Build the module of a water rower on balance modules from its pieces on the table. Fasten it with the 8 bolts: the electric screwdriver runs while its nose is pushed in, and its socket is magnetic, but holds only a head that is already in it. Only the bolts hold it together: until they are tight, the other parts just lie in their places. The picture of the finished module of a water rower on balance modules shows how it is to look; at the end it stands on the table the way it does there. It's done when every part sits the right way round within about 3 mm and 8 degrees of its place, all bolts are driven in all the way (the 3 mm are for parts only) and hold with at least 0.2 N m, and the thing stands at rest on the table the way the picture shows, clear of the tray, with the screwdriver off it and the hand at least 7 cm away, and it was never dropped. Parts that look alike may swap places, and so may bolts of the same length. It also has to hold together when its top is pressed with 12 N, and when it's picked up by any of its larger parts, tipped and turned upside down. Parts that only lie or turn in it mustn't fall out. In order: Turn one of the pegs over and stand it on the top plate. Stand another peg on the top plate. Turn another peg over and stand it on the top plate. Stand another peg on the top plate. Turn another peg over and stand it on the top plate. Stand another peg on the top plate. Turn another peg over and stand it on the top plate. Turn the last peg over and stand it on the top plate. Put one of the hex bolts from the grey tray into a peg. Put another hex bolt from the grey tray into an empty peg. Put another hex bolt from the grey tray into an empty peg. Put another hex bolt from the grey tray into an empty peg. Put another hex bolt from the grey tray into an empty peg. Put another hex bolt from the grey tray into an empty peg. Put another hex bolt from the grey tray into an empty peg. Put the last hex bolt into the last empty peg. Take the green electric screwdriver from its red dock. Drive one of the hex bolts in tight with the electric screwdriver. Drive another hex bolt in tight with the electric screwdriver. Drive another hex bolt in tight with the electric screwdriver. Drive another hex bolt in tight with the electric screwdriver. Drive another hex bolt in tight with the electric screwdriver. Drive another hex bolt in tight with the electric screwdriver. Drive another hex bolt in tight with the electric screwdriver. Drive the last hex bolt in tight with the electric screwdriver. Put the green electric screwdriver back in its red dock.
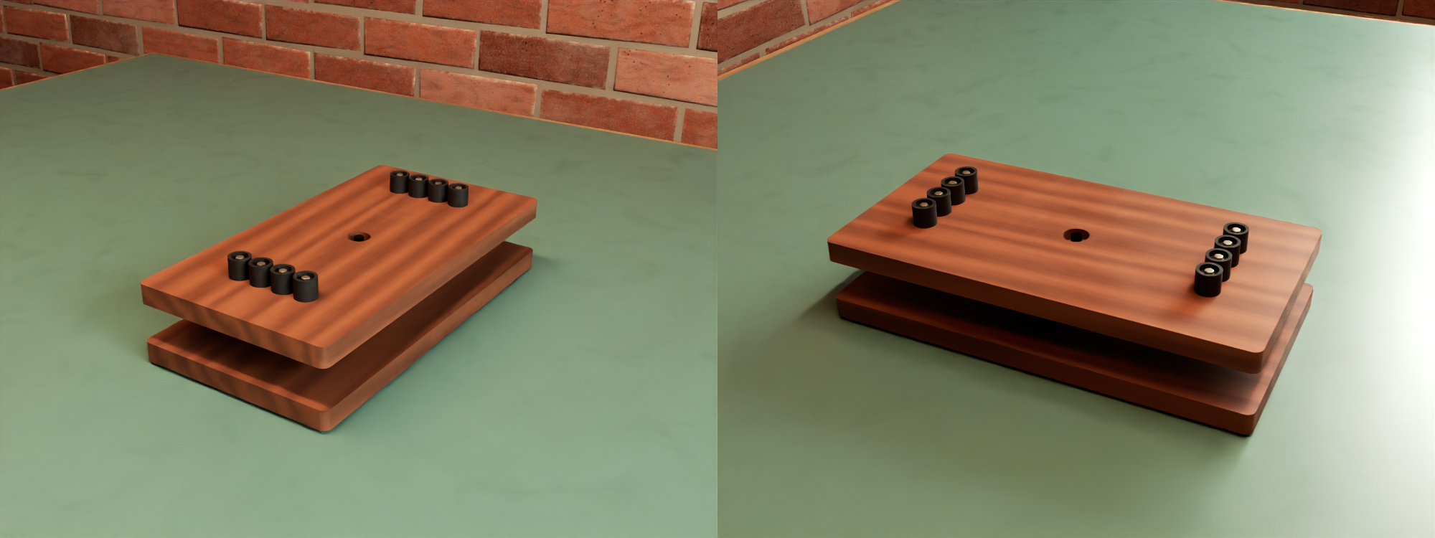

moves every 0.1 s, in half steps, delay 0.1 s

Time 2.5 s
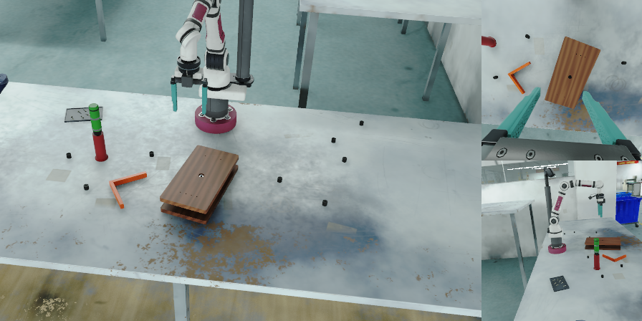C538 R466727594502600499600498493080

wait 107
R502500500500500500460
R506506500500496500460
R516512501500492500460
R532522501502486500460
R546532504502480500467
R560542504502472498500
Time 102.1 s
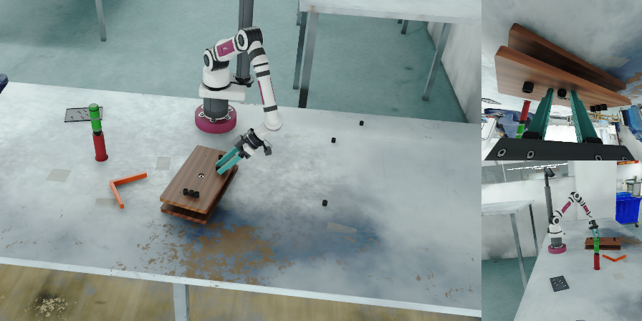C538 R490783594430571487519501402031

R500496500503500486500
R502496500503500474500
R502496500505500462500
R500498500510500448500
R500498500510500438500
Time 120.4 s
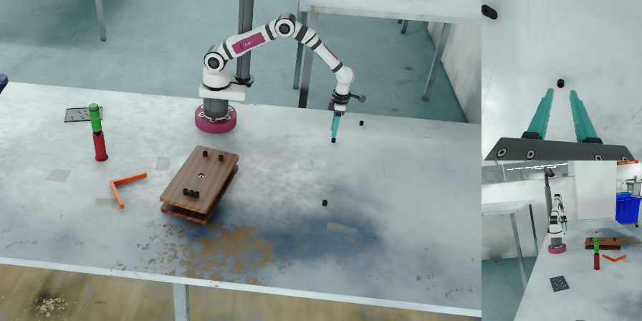C538 R604791664498600497495497400031

hold
hold
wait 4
R500502500
R500508500
R500514500
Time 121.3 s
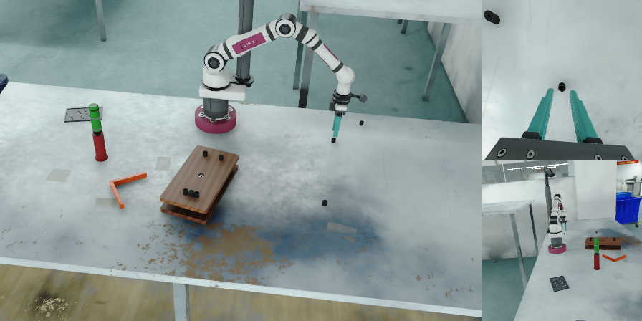C538 R605791664499600498494497400031

R500520498500500498500
R500526498
R500530500
R500528500
R500522500
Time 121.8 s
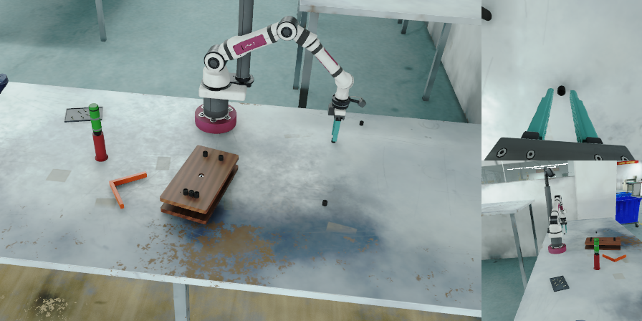C538 R605797664500600498494498400031

R498514500
R498508500
R500504500
hold
R500500500500498500482
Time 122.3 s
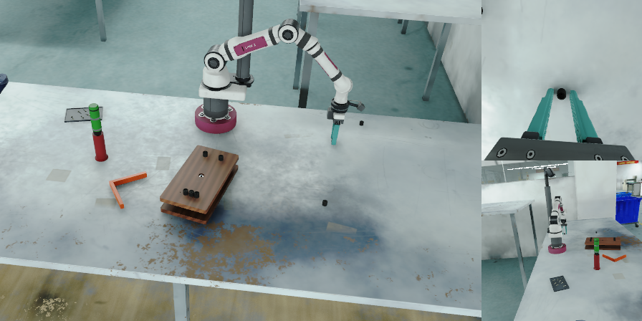C538 R605800664500600498494498400031

hold
R500500500500500500500
hold
R500500500500500500494
R500500500500500500494
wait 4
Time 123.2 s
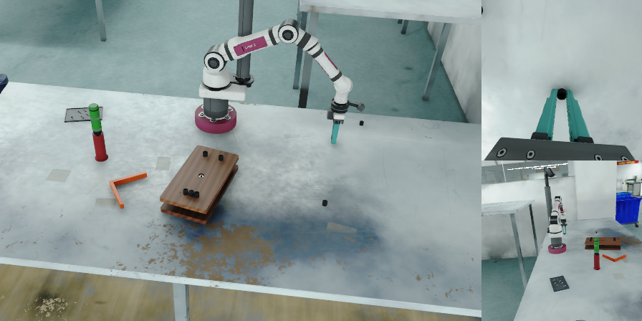C538 R605801664500600498495498400017

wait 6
R500498500
R500492500
R496486498
R486478493
R472472489502502502500
R453472480
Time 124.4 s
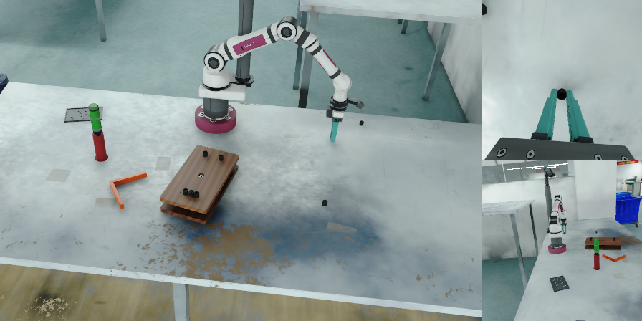C538 R604798664500600498495498400017

R437476472502504504500
R421480465504504504500
R411480459504506504500
R406478457502506504500
R402478456502506504500
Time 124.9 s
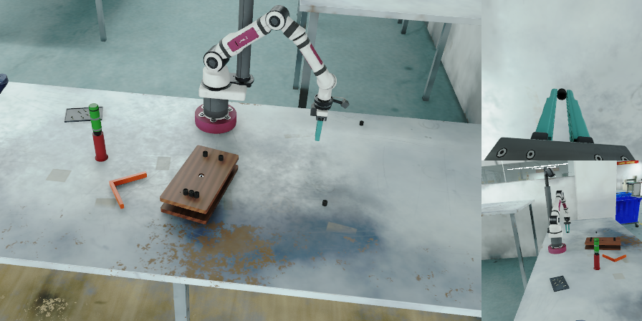C538 R584791655499600501491501400017

R401480460502506504500
R401482462502506504500
R399482462502504504500
R397482462500506504500
R399484460500506504500
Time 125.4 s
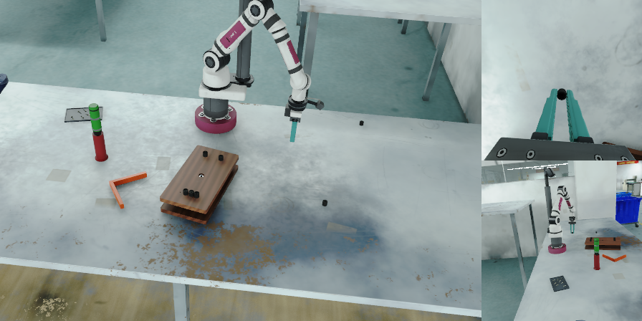C538 R559786645499600503486502401017

R401484460500506504500
R403484460500506504500
R403482460500506504500
R401482458498506504500
R401480458498506502500
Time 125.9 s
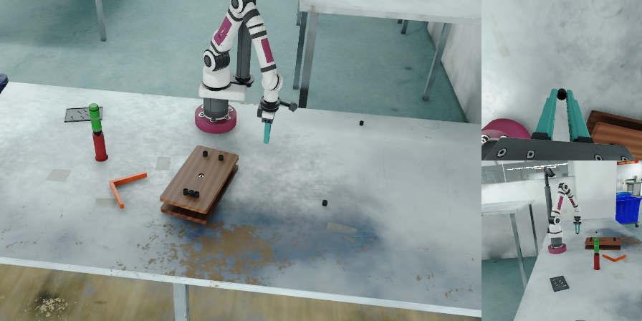C538 R534781635499600503481503402017

R400482456498506502500
R397484458498508504500
R401488458496508504500
R403490460496506504500
R403490458496506502500
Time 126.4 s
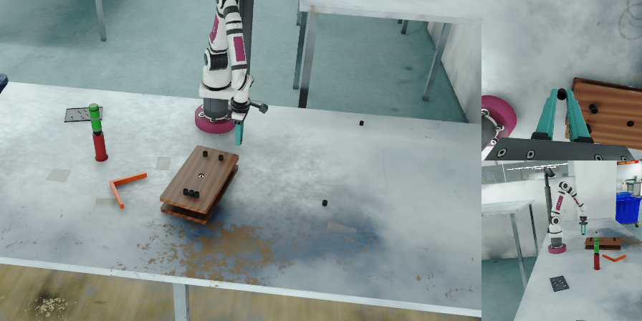C538 R508777624500600501475501403017

R405492459496506502500
R417498461496506502500
R433502466496506502500
R455504472
R475504479498502502500
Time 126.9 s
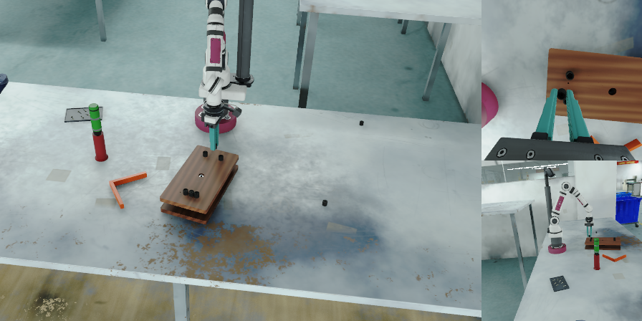C538 R488776615501600498470499405017

R488502490
hold
hold
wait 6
R500504500
R500508500
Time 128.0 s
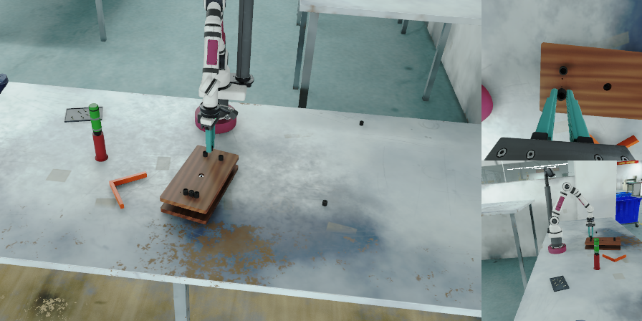C538 R486777613500600498469498405017

R500516500
R500522500498500502500
R500524500
R500522500
R500520500
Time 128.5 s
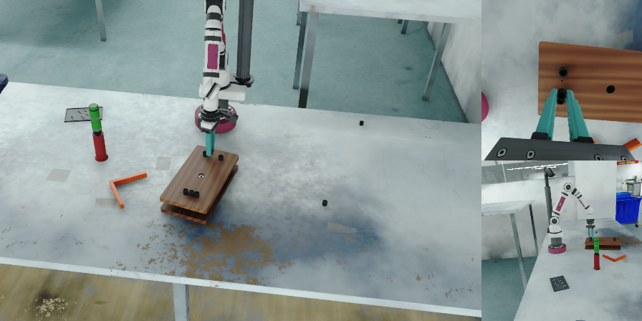C538 R486781613499600497469497405017

R500514500
R500508500
R500504500
R500502500
hold
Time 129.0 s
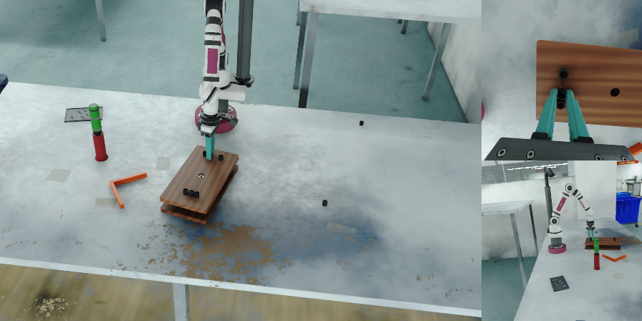C538 R486784613499600497469497405017

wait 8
R500500500500500500515
R500500500500500500510
hold
hold
hold
hold
hold
R500496500
R500490500
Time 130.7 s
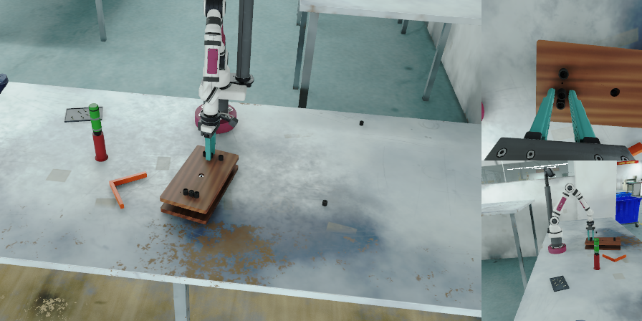C538 R486784613499600497469497405027

R502480500
R506472498
R520470495500500498500
R536472491502500496504
R555478480500500496500
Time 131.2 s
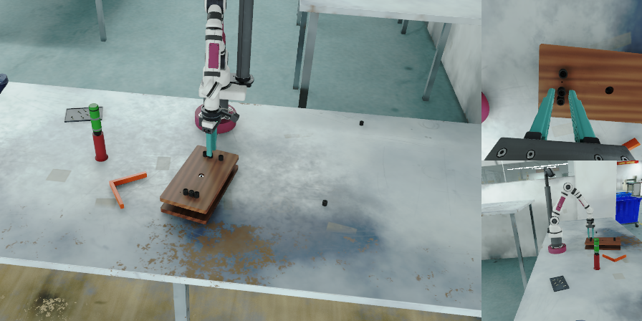C538 R488779612499600497469497405027

R571486471500500494500
R585494463500500492500
R598500459500500492500
R602508458498500492500
R602510456496500490500
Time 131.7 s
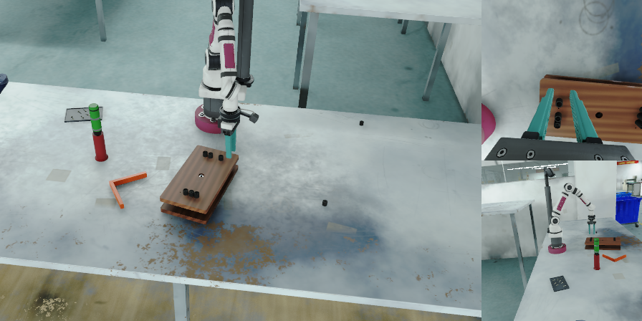C538 R507775605503600498469499405031

R600512456496500490500
R600510456496500490500
R602510456496500490500
R602510460496500490500
R604508460496500490500
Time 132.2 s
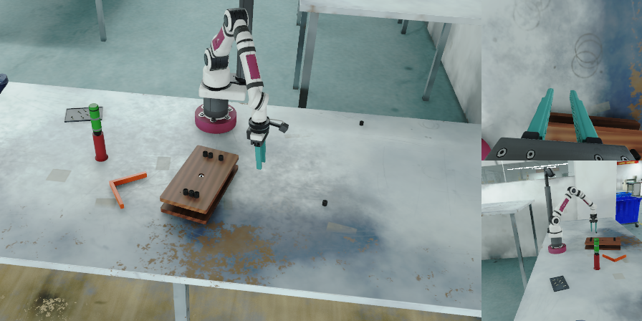C538 R533778593509599496469499405031

R604508460494502490500
R602510460494502490500
R602512460494500488500
R602510458494500488500
R602506458492502488500
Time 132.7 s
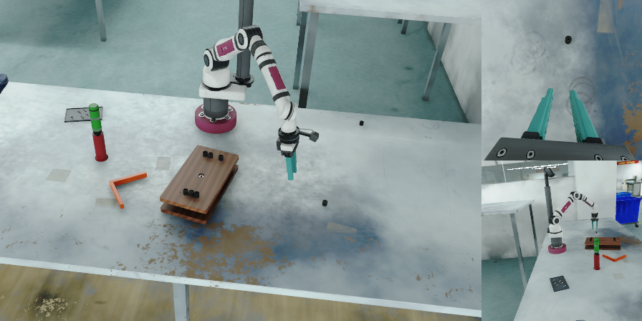C538 R559780583516598493469499405031

R593506463492502490500
R579510471492500490500
R557510478494500492500
R539506485496500494500
R520504491
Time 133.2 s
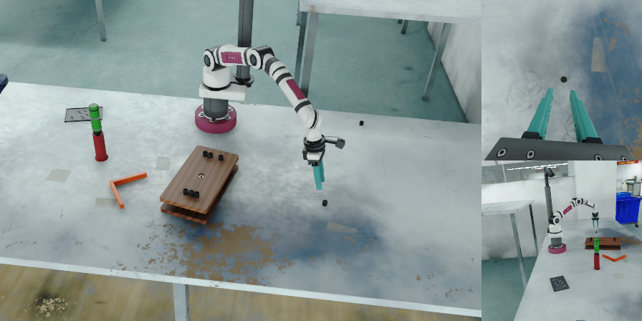C538 R581782574523597489468497405031

hold
hold
R500500498498500498500
hold
hold
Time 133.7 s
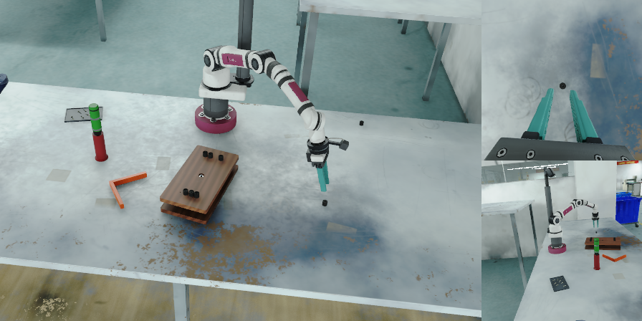C538 R583782573524596488468496405031

hold
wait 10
R500502500500498496500
R500506498498494490500
R498512496499488480500
R498518494497484470500
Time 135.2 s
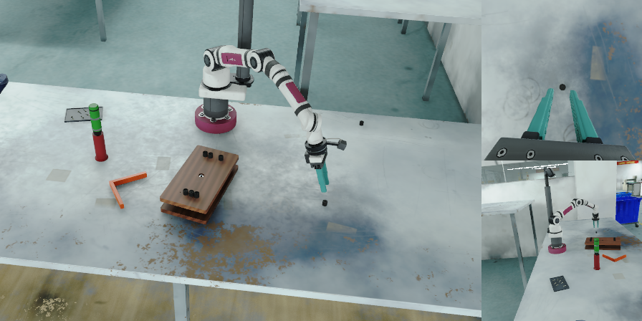C538 R584783573530595488471497404031

R498520494493480460500
R498522496490478456500
R498520496490480458500
R498516496489482464500
R498510498491488474500
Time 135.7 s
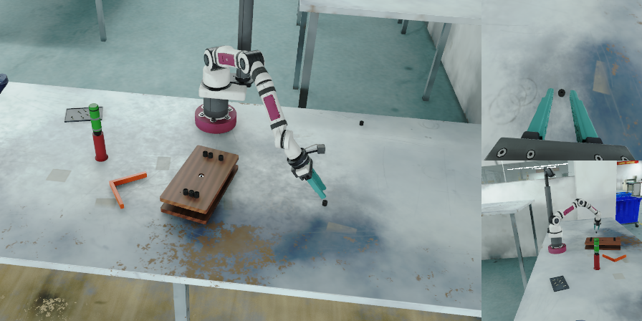C538 R583788572562578490487498401031

R498506498495494484500
R498502498498496492500
hold
R500500500
hold
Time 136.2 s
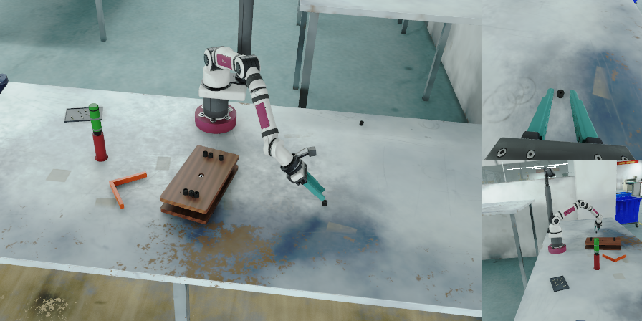C538 R583789572570571491492496400031

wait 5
R502504500
R504510500
R508516500500500498500
R510522500
R510528500
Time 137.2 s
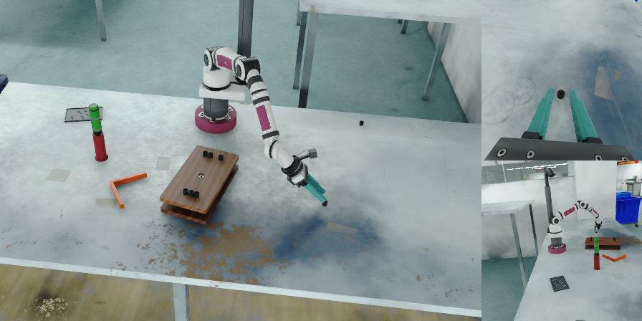C538 R584792572570571491492496400031

R508528498
R506524500
R504518500
R502512500
R500506500
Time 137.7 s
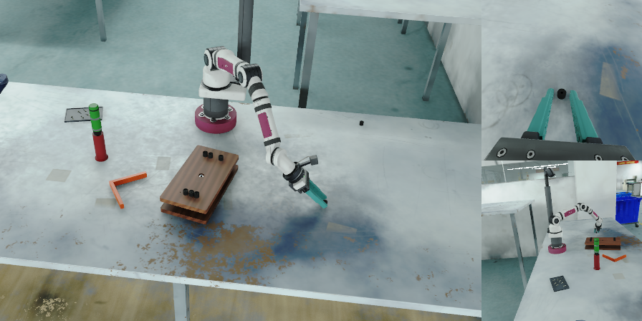C538 R586798572570571492492496400031

hold
R500502500500500500482
R500500500
hold
R500500500500500500493
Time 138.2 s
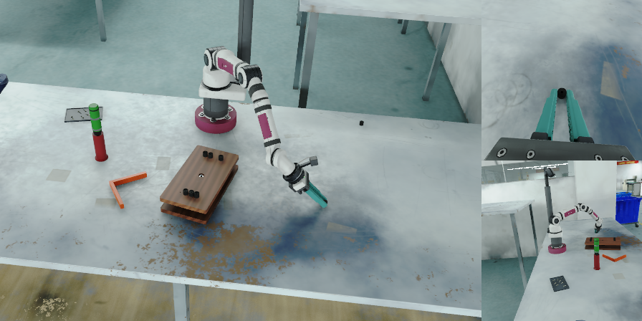C538 R586798572570571491492496400017

R500500500
hold
R500500500500500500504
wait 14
R500494500
R500488500
R492482500500500504500
R480480501502500508500
R460476501503500516500
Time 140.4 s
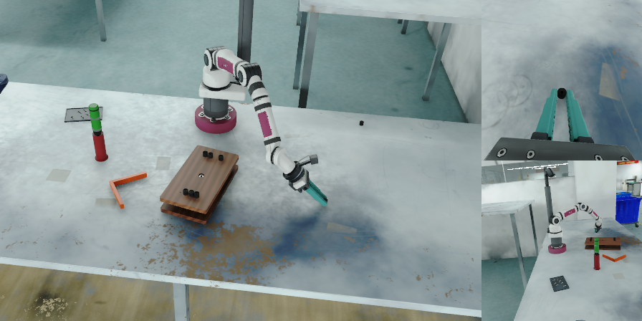C538 R585796572570571491492496400017

R440474502503498526500
R418474503505496538500
R400480504506496546500
R386484502508498550500
R380486500508500552500
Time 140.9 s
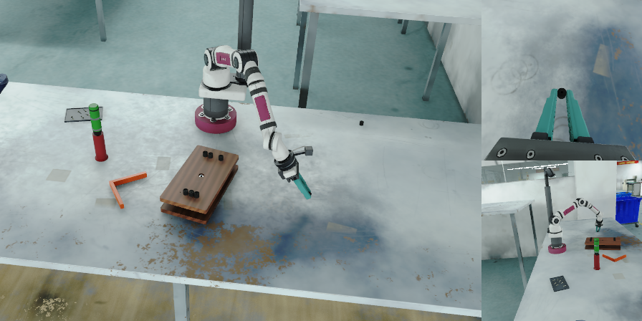C538 R568790573550586494494497400017

R380486500506500554500
R382486502506500556500
R382482502506500556500
R382478500504500556500
R382474500504500556500
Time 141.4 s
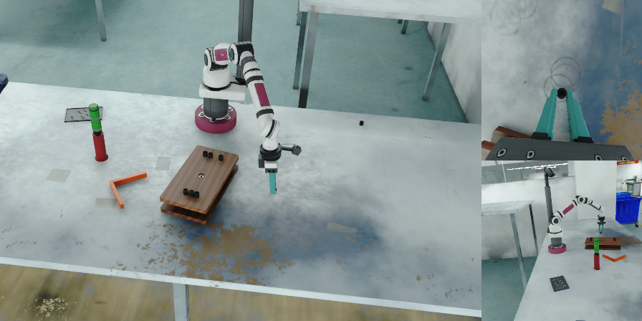C538 R536787573508600499495500400017

R380474502504502558500
R380472502504502558500
R382474500504502560500
R388480500504502558500
R396486502502502554500
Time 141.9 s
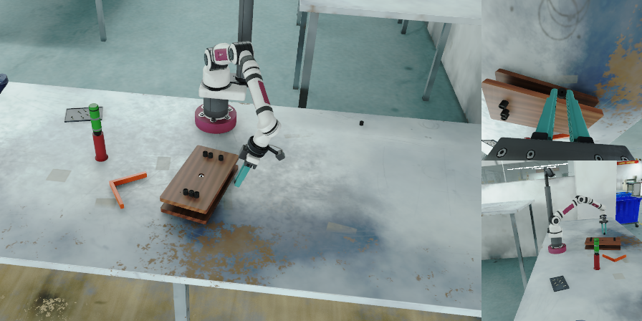C538 R505780573461592503494501400017

R412498503502500546500
R432508502503500536500
R456516500501500524500
R476520501502500512500
R490518500500500506500
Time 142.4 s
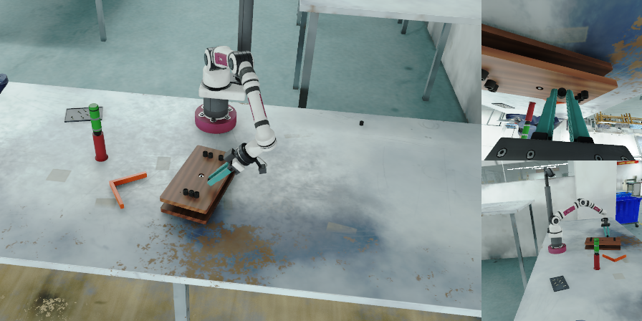C538 R484780574431573505493500400017

R498516500500500502500
R500510500
R500506500
hold
hold
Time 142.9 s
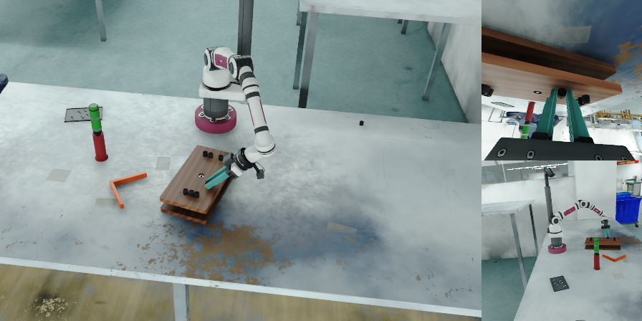C538 R483783574430571505493500400017

hold
hold
hold
hold
R500502500500500500515
R500502500500500500514
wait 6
R500500500500500498500
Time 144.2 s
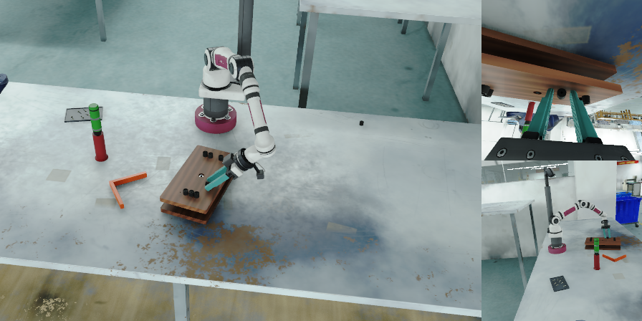C538 R483783574429571505493500400031

R500498500498500492500
R500496500499500482500
R500496500497500468500
R500496500496500456500
R502496500494500444500
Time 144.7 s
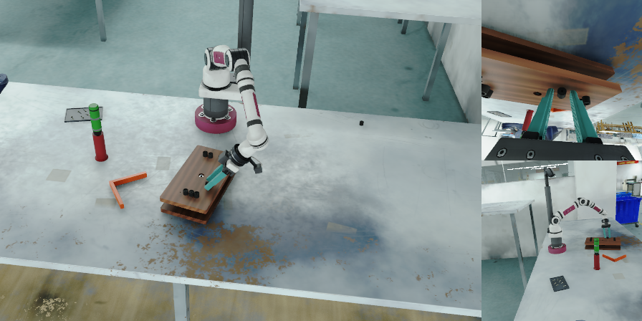C538 R483783574442582504493500400031

R504496498494500436500
R502496498492500432500
R502498498492500432500
R502498498492502432500
R502498498492500432500
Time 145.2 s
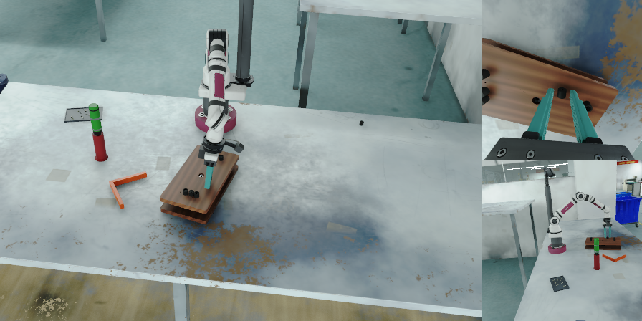C538 R485782574495600498493498400031

R502498498492500432500
R502498500492500432500
R502496498492500432500
R502496498492500432500
R500498498490500432500
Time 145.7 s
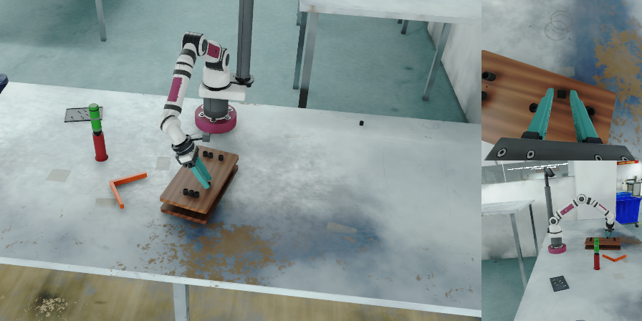C538 R486781573552585492490496401031

R500498500490500436500
R500498500492500442500
R500500500496500454500
R500502500497500468500
R502502500497500480500
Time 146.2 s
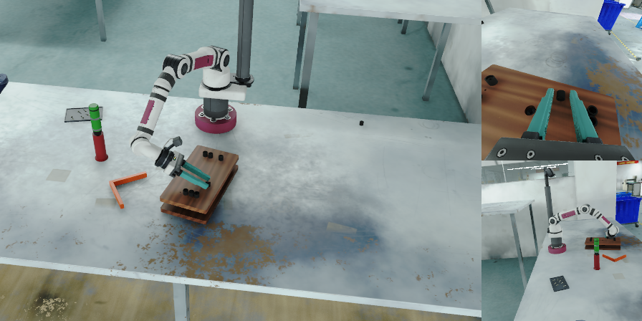C538 R487780573586549488488496401031

hold
hold
hold
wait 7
R500502500
R500504502502500500500
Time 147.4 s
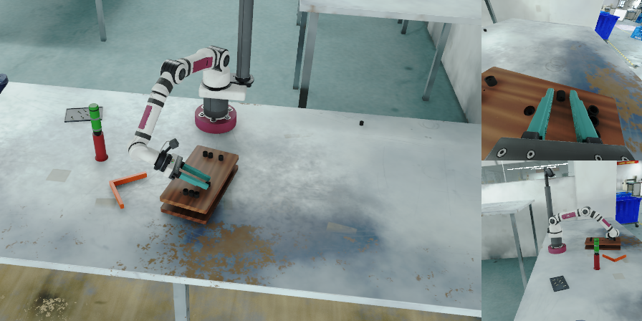C538 R487780573589544487488495401031

R500504502
R498504500
R498504500
R500504500
hold
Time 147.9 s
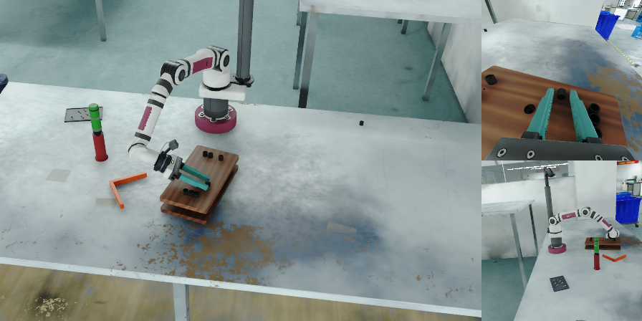C538 R487781573589544487488496401031

R500500500500500500482
hold
hold
hold
R500500500500500500493
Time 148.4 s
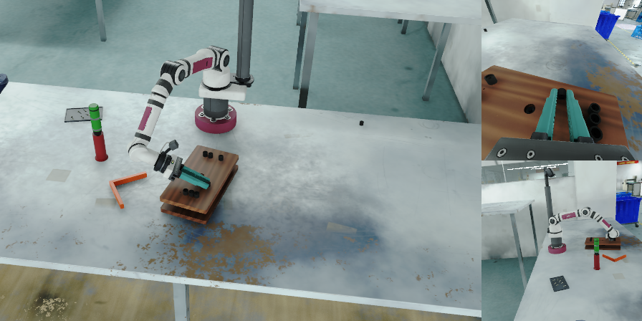C538 R487781573589544487488496401017

hold
hold
R500500500500500500504
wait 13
R500498500
R500494500
R500490500502500502500
R496484498504500508500
R492482496505500516500
R486480493511498526500
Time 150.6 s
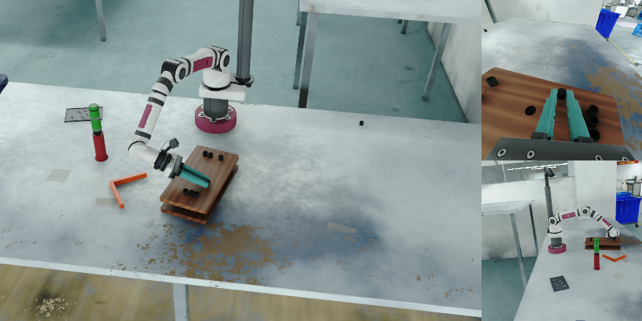C538 R487779573588546488488497401017

R482482493515498539500
R478484493518500551500
R474488493520502557500
R470488493520502561500
R468490493518502563500
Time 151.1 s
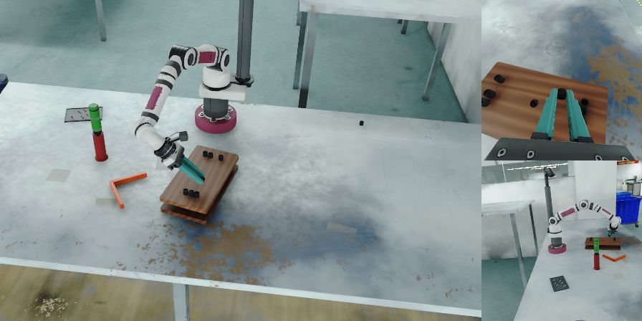C538 R481775572565576496487506401017

R468490491516504565500
R468492491514504565500
R466496491512504564500
R466500489510506564500
R466504487508506564500
